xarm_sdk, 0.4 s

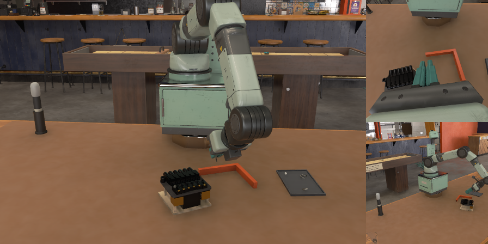R 386 76 117, -71 -33 -62, -42 91 0, 6. Camera 1282 79 502, -94 -10 -32, -10 99 0
arm.set_servo_cartesian([386.4, 75.5, 116.6, 179.6, -51.5, -154.9])
arm.set_gripper_position(55)

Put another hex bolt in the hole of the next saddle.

arm.set_servo_cartesian([437.3, 27.5, 127.4, 180.6, -69.6, -121.8])
arm.set_gripper_position(0)
